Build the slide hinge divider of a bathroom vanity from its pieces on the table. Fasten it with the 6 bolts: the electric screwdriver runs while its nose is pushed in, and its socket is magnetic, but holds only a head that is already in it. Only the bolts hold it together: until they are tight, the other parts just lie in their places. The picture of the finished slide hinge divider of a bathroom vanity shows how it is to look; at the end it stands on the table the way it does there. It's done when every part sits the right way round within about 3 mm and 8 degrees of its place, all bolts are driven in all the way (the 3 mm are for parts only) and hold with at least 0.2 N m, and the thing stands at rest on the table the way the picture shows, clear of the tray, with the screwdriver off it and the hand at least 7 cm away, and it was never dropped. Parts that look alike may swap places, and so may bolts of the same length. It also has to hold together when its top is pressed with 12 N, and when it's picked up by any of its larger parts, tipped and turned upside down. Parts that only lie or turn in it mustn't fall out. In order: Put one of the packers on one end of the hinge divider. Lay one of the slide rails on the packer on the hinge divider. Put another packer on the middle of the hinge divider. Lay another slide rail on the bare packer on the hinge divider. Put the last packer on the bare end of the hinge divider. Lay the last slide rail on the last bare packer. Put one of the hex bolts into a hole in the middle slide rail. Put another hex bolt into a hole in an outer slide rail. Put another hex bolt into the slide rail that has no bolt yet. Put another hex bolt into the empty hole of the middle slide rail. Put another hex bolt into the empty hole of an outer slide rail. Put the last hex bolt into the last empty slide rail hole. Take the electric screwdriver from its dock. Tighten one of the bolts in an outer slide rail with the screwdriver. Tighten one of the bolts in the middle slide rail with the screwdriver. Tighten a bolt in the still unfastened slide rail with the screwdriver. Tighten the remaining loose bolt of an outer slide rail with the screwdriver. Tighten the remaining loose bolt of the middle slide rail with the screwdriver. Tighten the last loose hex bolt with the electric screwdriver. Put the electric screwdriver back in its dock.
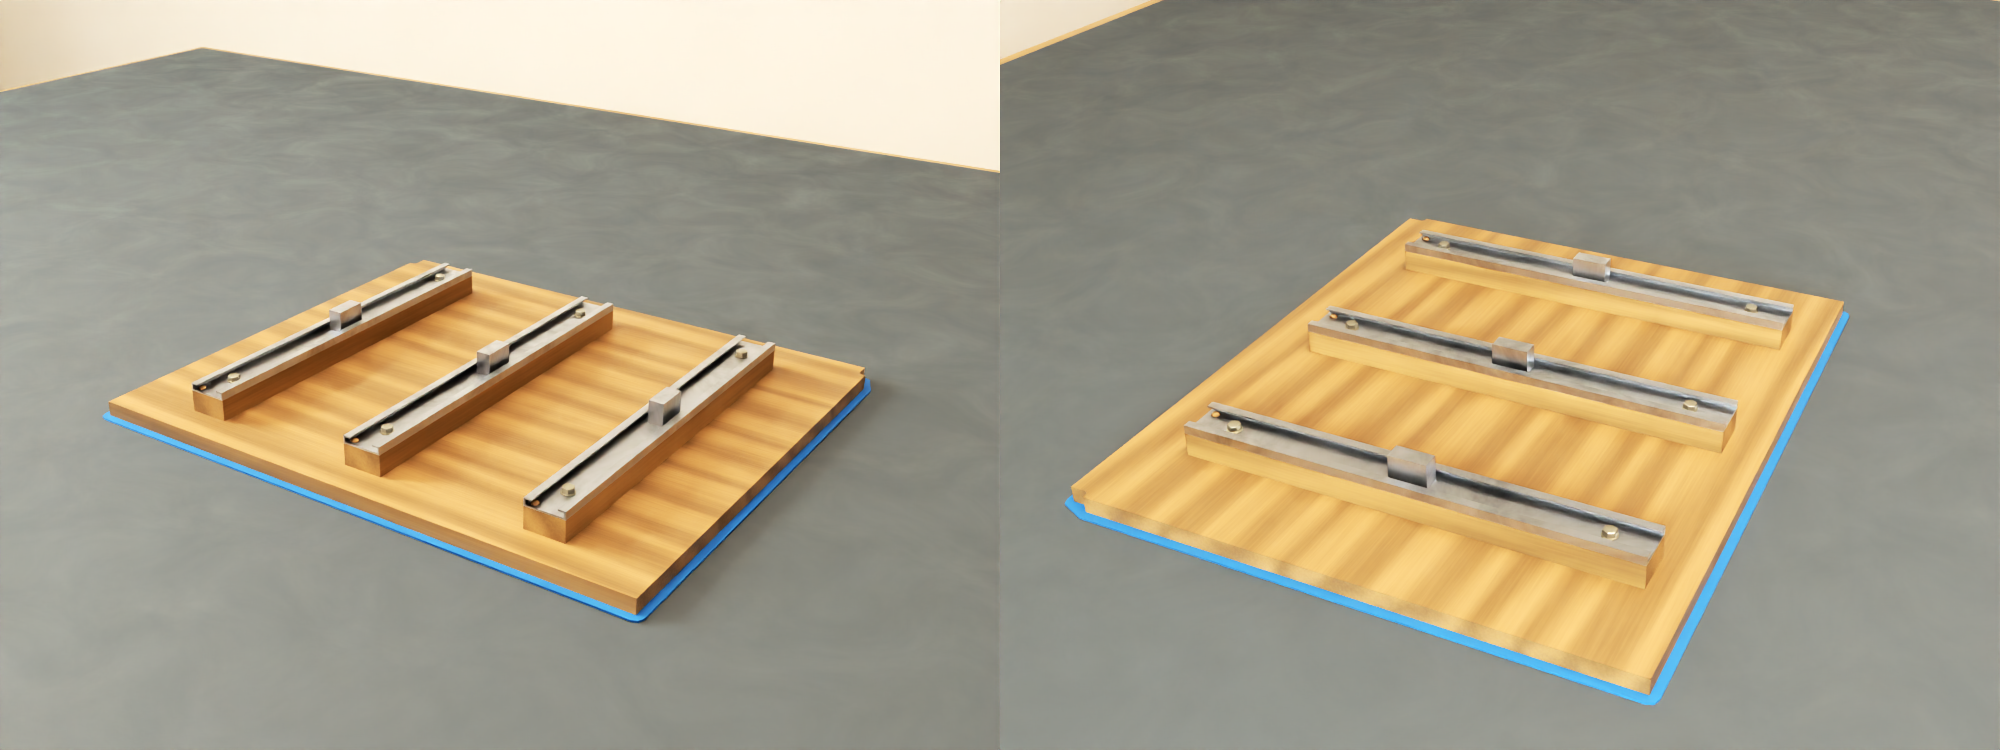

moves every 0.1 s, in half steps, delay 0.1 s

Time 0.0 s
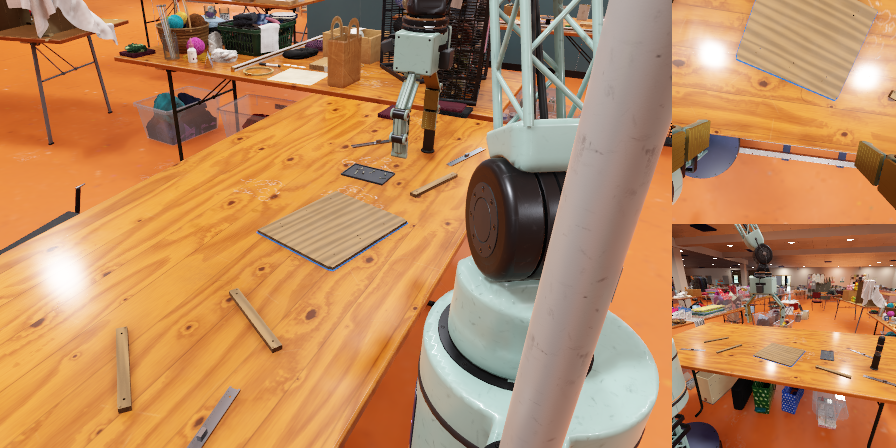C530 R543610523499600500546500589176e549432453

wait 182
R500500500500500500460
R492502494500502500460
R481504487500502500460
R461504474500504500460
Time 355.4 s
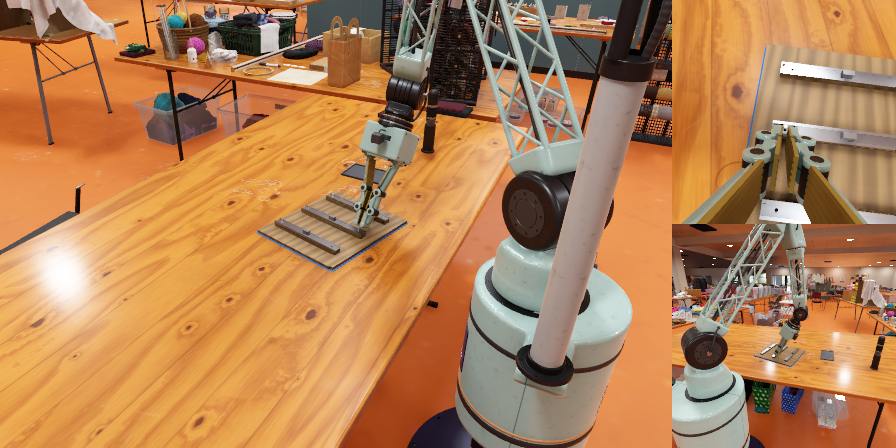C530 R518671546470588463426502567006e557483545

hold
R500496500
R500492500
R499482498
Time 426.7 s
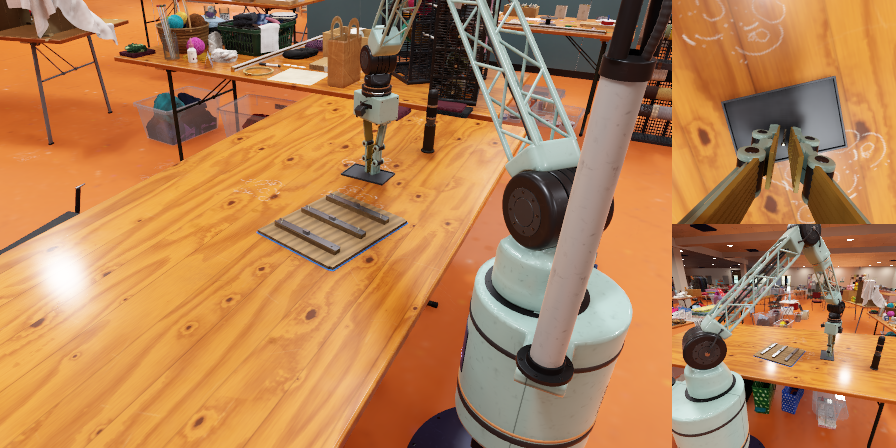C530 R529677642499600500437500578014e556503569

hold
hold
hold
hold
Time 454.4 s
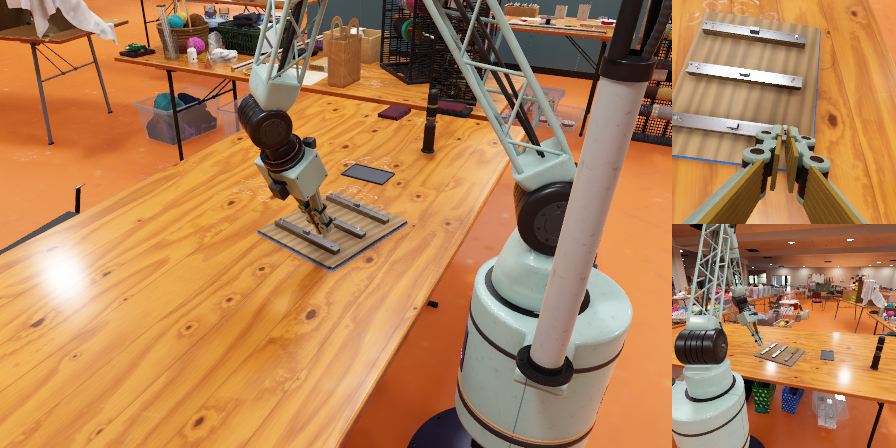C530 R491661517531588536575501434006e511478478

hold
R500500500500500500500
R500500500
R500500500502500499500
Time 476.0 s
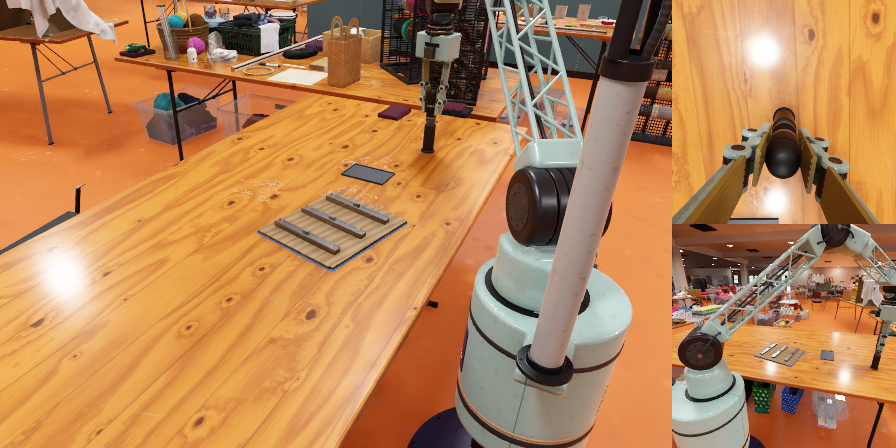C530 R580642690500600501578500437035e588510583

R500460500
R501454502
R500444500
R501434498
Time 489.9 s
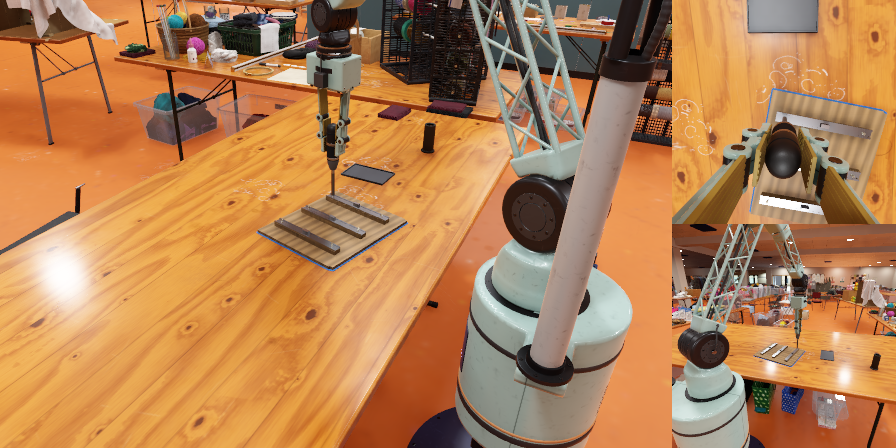C530 R496638588500600502578501437035e550472521

hold
R500506500
R500508500
hold
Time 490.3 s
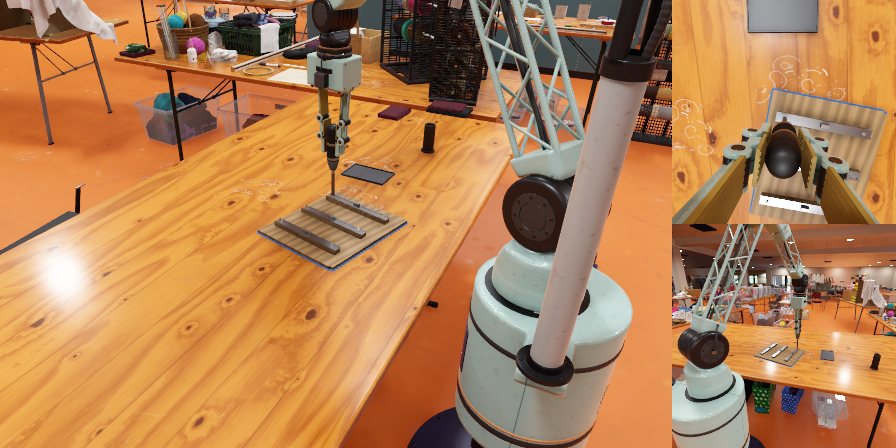C530 R496638588500600502578501437035e550472521

hold
hold
hold
R499508498
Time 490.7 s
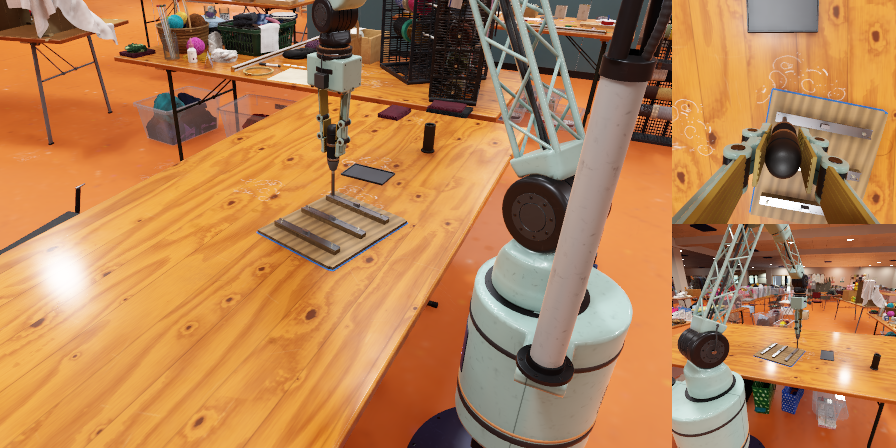C530 R496638588500600502578501437035e550473521

hold
hold
hold
hold
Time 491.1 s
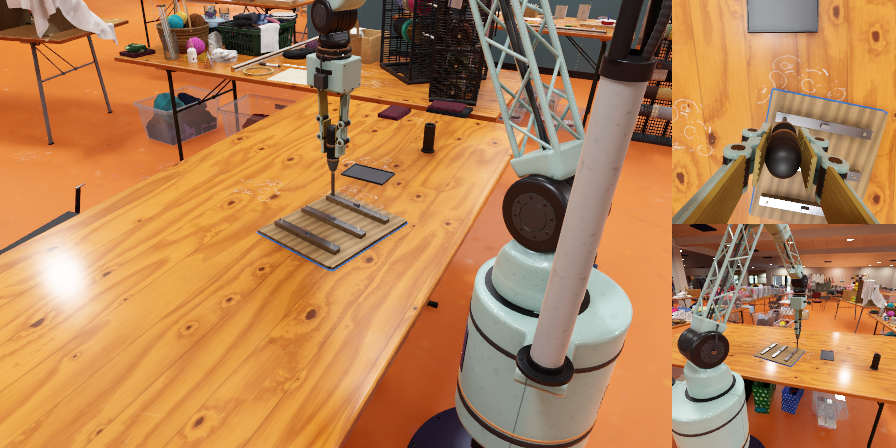C530 R496638588500600502578501438035e549473521

R500508500
hold
hold
R502506499
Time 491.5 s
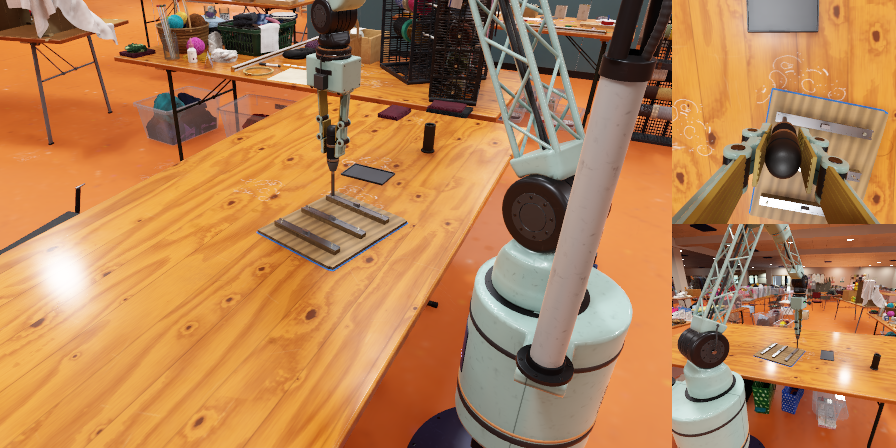C530 R496639588500600502578501437035e549473521

hold
hold
R500508500
hold
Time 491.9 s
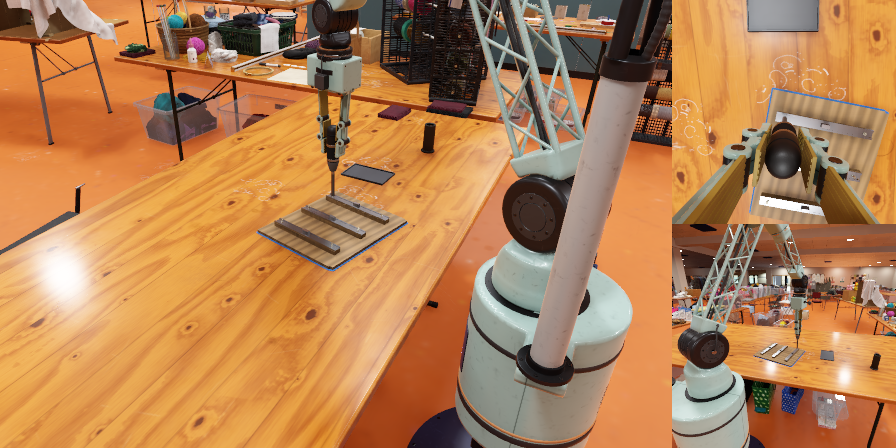C530 R496639588499600502578501438035e549473521

hold
hold
hold
hold
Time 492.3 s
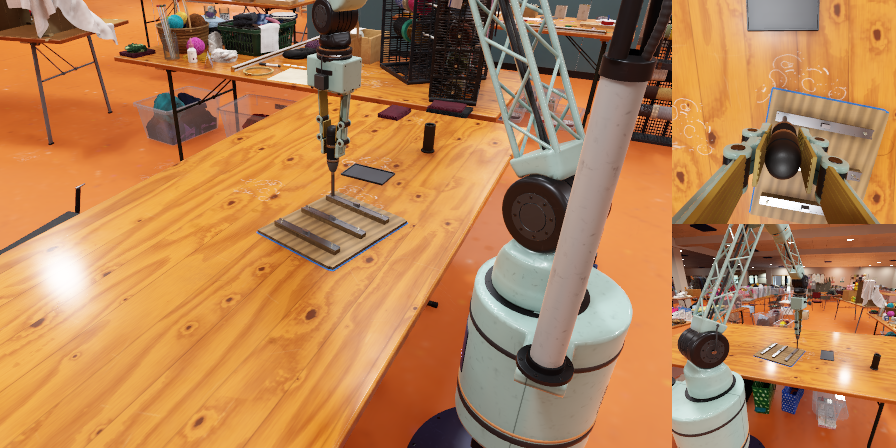C530 R496639588499600501578501437035e549473521

R500508500
hold
hold
hold
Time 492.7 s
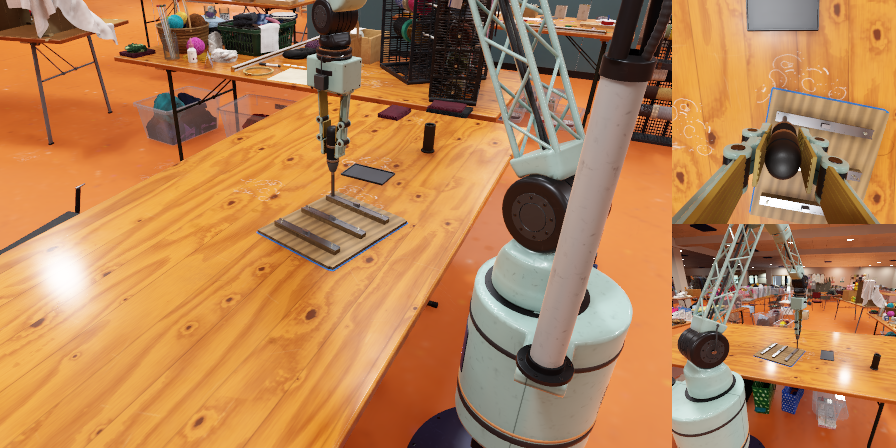C530 R496639588499600501578501437035e549473522

R502506501
hold
R502508499
hold
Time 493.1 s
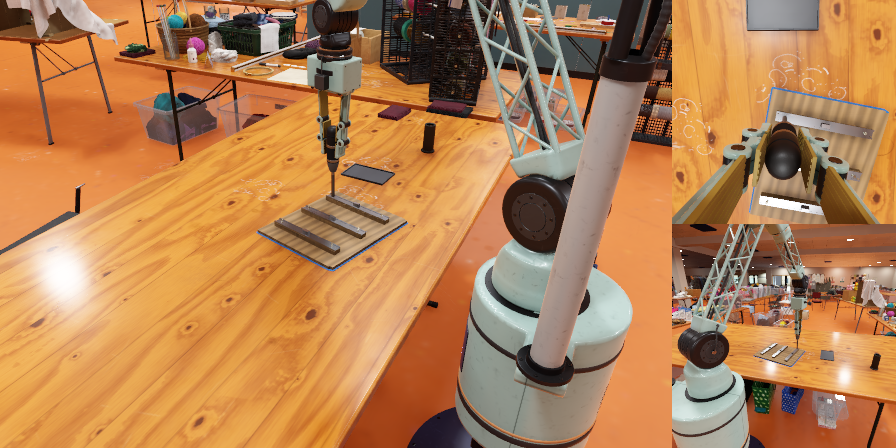C530 R496639588499600501578501437035e549473522

hold
hold
hold
hold
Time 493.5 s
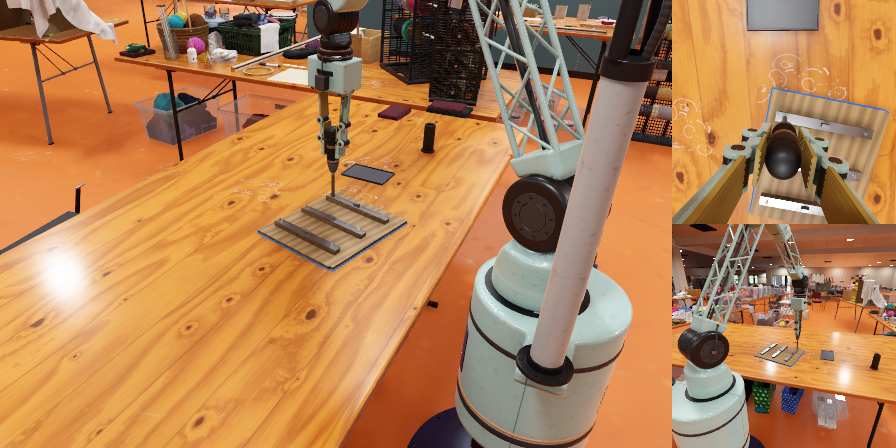C530 R496639588499600501578502437035e549473522

hold
hold
R500508500
hold
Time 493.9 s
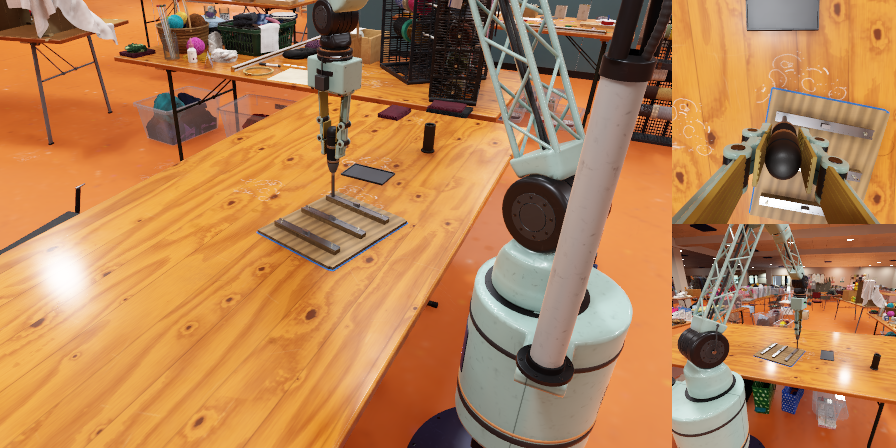C530 R496639588499600501578502437035e549473522

hold
R501506502
hold
hold
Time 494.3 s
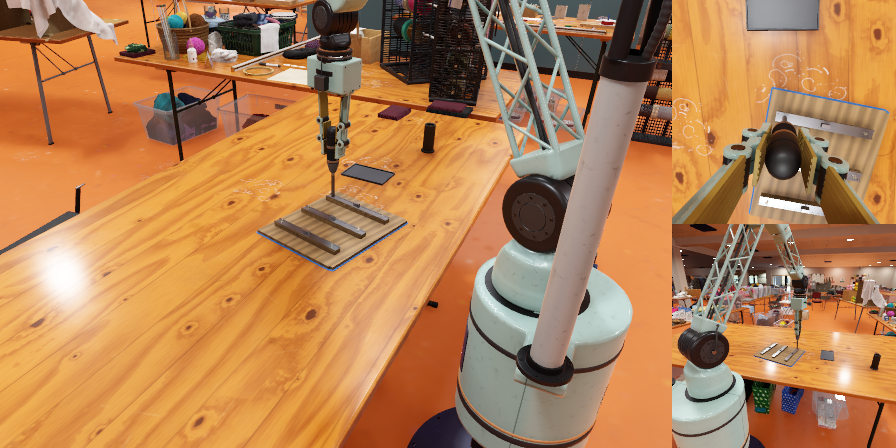C530 R496640588499600501578501437035e549473522

R500508500
hold
hold
hold
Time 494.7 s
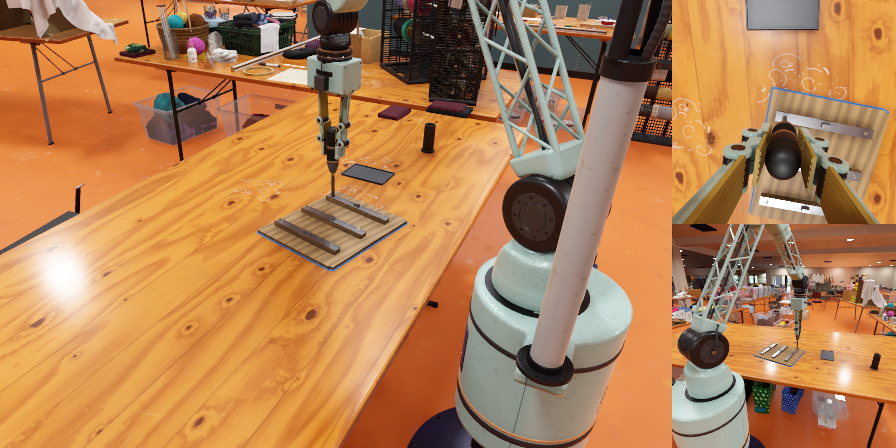C530 R496640588499600501578501437035e549473522

hold
R502506501
hold
hold
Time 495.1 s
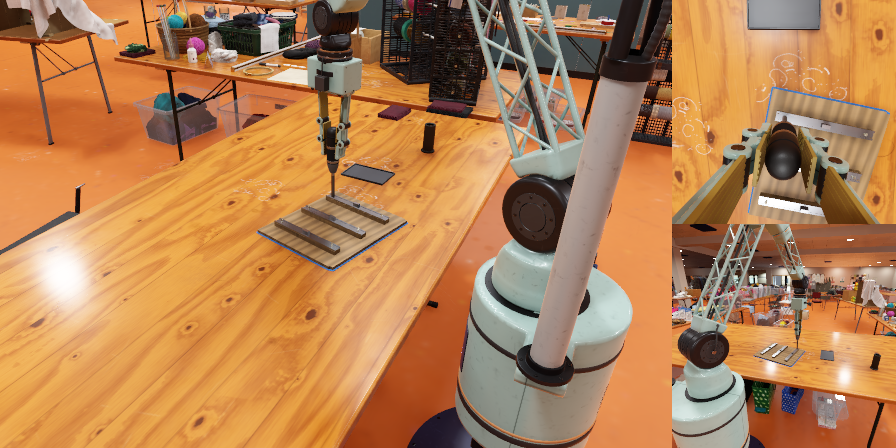C530 R496640588499600501578501438035e549473522

hold
hold
hold
hold
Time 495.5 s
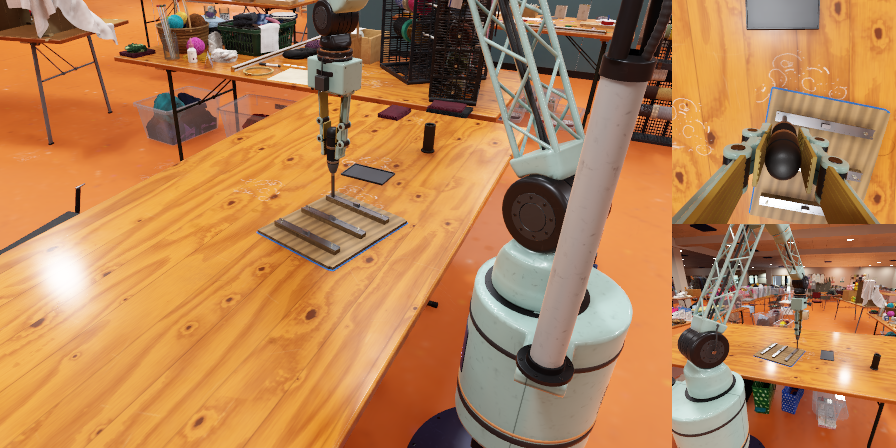C530 R496640588499600501578501437035e549473522

hold
hold
hold
hold
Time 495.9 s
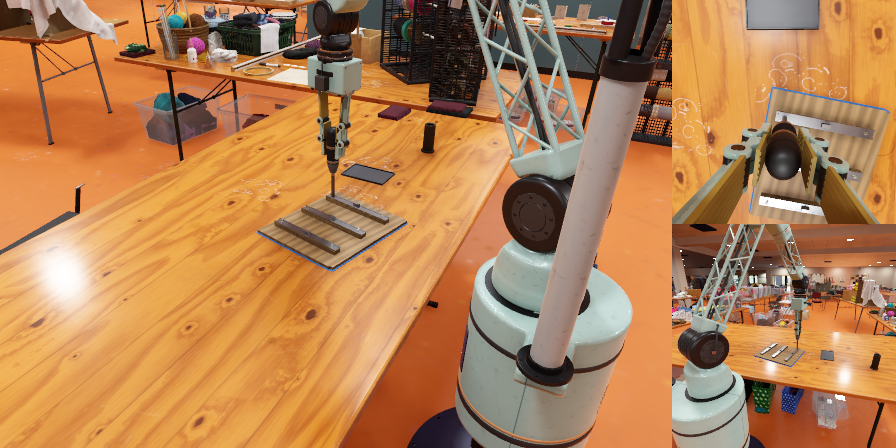C530 R496640588499600501578501437035e549473522

hold
R501502502
R502496501
R502490501
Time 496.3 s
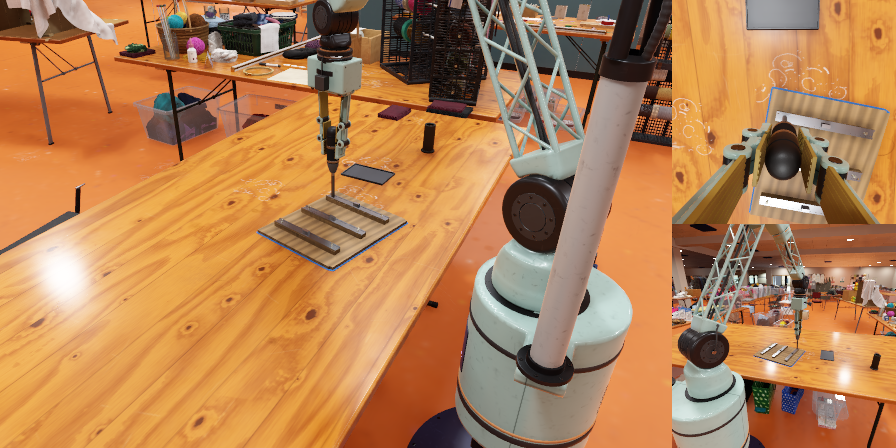C530 R496639588499600501578501437035e549473522

R504478501
R502462501
R493456492
R478464477
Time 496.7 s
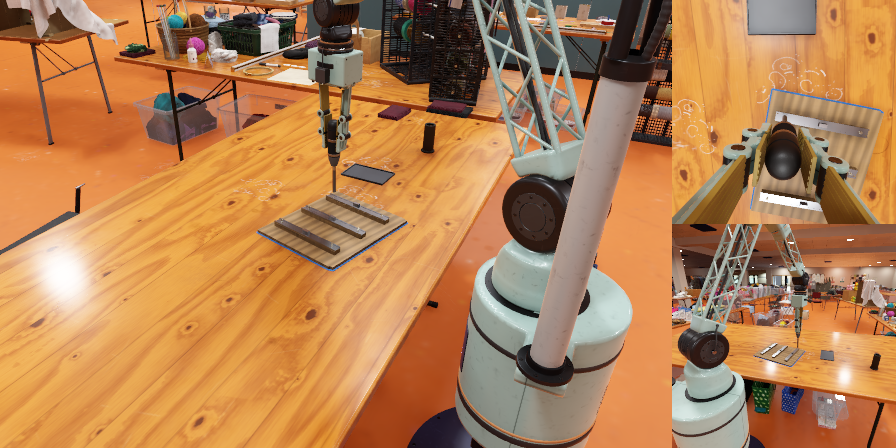C530 R496633588500600502578501437035e552471518

R462476459
R448486441
R442498434
R447500437
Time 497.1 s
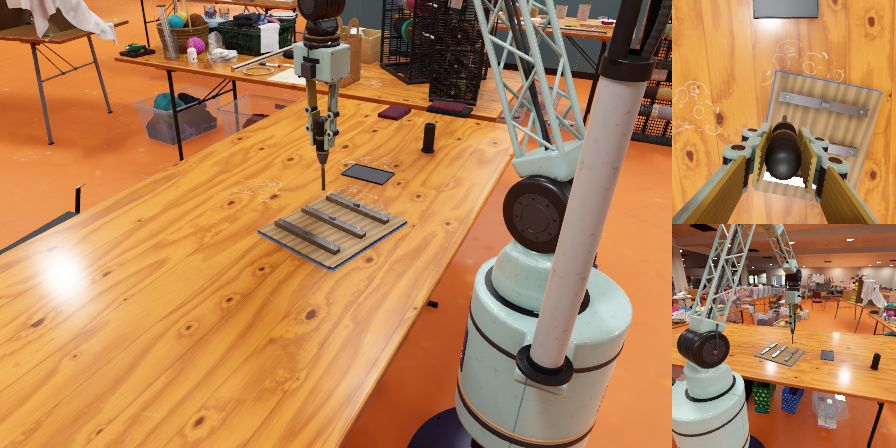C530 R488630578501600502578501437035e550469512

R461502453
R477504473
R489506491
R496508499
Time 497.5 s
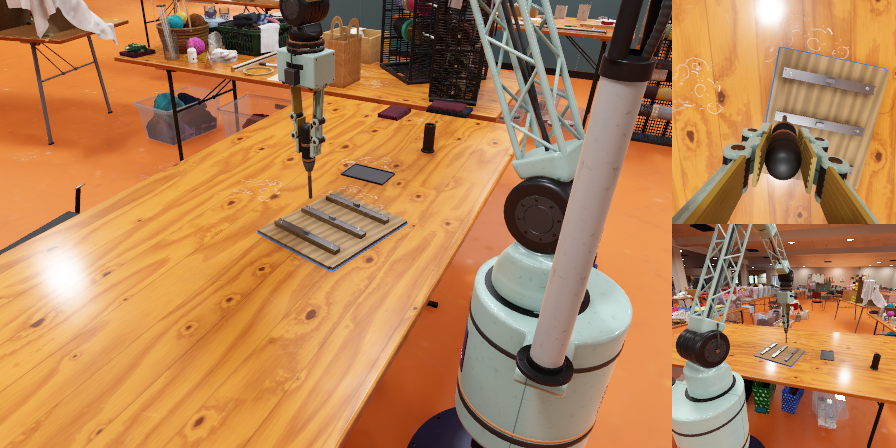C530 R480631569500600502578501438035e545469508

R499506502
R498504501
hold
hold
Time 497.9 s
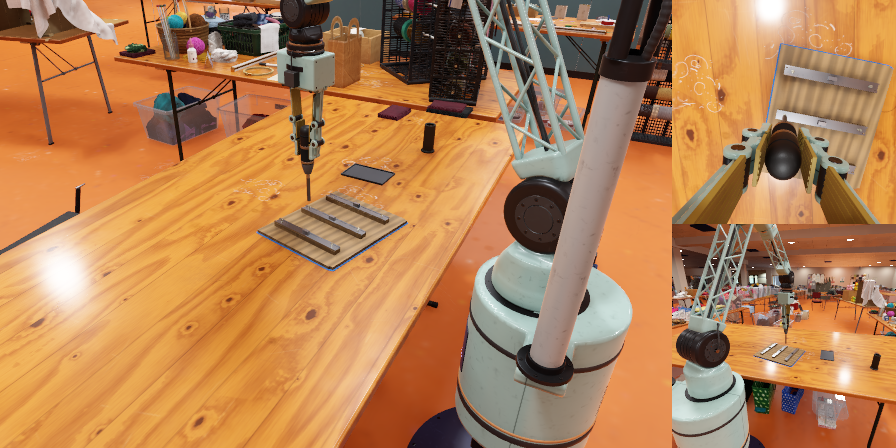C530 R480632569500600501578501437035e545470509

hold
hold
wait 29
R502502499
R502504501
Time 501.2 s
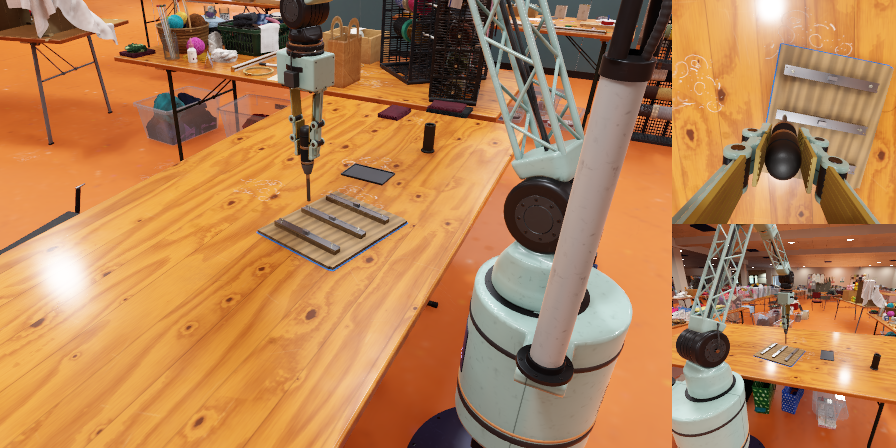C530 R480632569500600501578501437035e544470509

R501504502
R500504500
R500506500
R500506500
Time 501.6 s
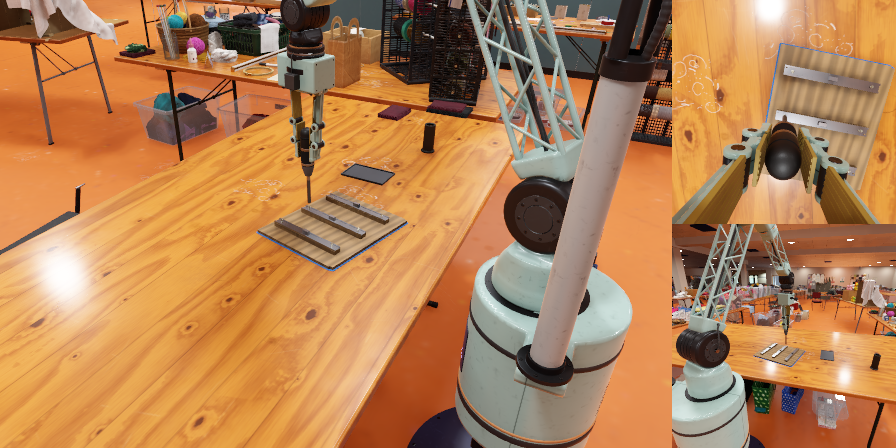C530 R480634569500600501578501437035e544470510

R500504500
R500502500
R500502500
R500502500
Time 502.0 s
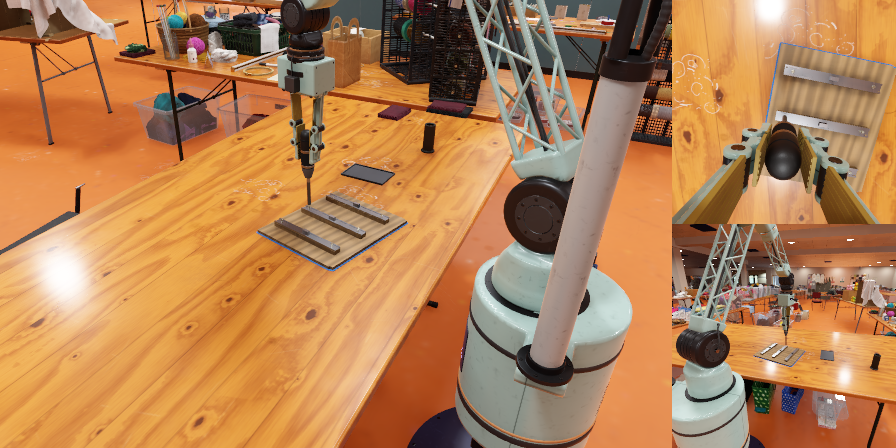C530 R480635569500600501578501437035e543471510

R500502500
R500502500
R500504500
R502504499
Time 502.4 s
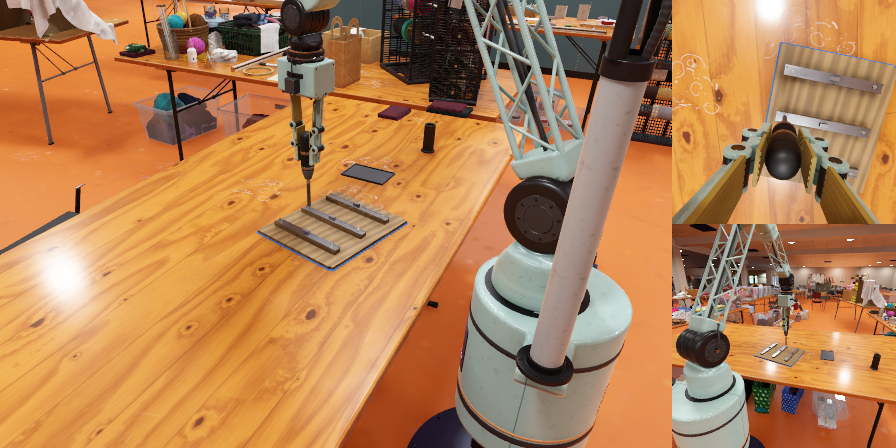C530 R480636569500600501578501437035e543471511

R502506499
R500504500
R500504500
hold
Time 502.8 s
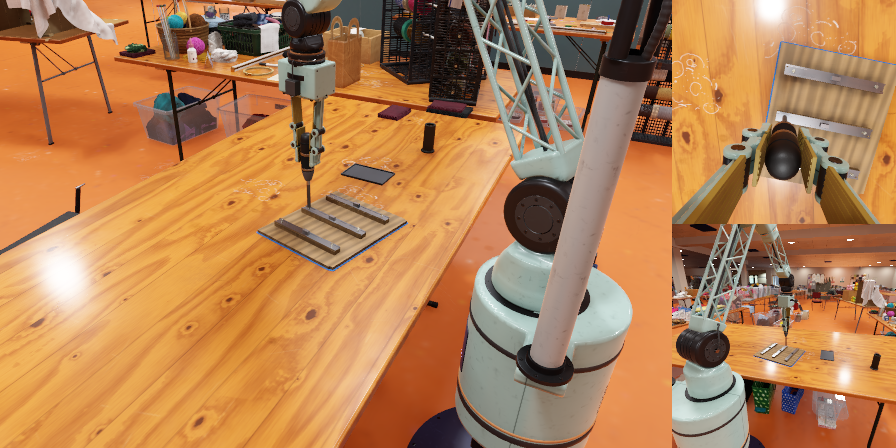C530 R480637569499600501578501437035e543471511

R500506500
R500506500
hold
R502506499
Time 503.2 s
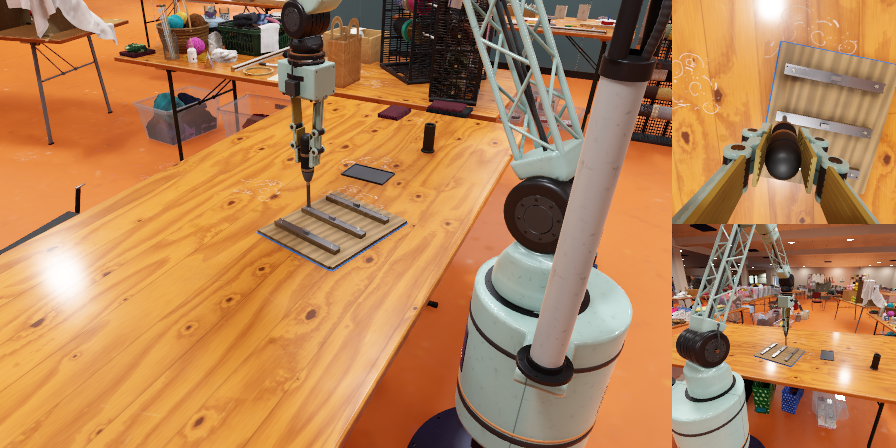C530 R480638569499600501578501437035e542471512

R502508499
hold
hold
hold
